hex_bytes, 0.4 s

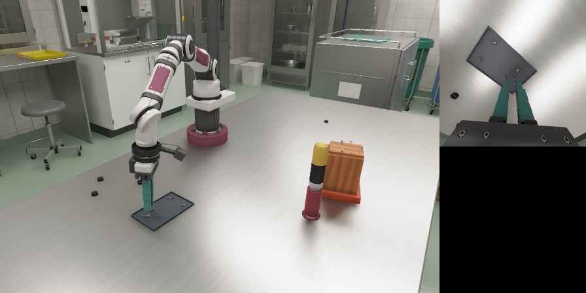R -188 487 678, -7 100 1, -6 0 -100, 13. Camera 530, 0 43 90, 100 0 0

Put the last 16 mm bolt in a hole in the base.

81481C8A27F97FC72CD76
